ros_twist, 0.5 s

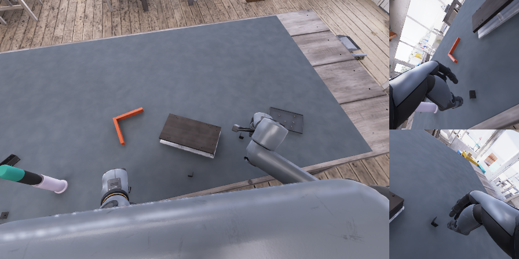R 400 -273 56, 0 0 -100, 87 -48 0, 10, tips 17 34 124, 25 60 124, 6 60 124, -13 40 67. L 252 225 67, 4 32 -95, -99 -15 -9, 21, tips 17 -20 124, 26 -72 125, 6 -44 75, -13 -40 67. Base. Camera 113 -8 690, 45 -6 -89, -12 -99 0

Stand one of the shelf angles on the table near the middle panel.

right_twist: {linear: {x: 0.000, y: 0.000, z: 0.000}, angular: {x: 0.00, y: 0.00, z: 0.00}}
right_gripper: {position: 0.010}
right_thumb: {thumb_x: 0.000, thumb_y: 0.000, thumb_z: 0.000}
right_index: {index_x: 0.000, index_y: 0.000, index_z: 0.000}
right_middle: {middle_x: 0.000, middle_y: 0.000, middle_z: 0.000}
right_ring: {ring_x: 0.000, ring_y: 0.000, ring_z: 0.000}
left_twist: {linear: {x: -0.003, y: -0.001, z: -0.014}, angular: {x: 0.25, y: -0.04, z: -0.11}}
left_gripper: {position: 0.021}
left_thumb: {thumb_x: 0.000, thumb_y: 0.000, thumb_z: 0.000}
left_index: {index_x: 0.000, index_y: 0.000, index_z: 0.000}
left_middle: {middle_x: 0.000, middle_y: 0.000, middle_z: 0.000}
left_ring: {ring_x: 0.000, ring_y: 0.000, ring_z: 0.000}
cmd_vel: {linear: {x: 0.000, y: 0.000}, angular: {z: 0.000}}
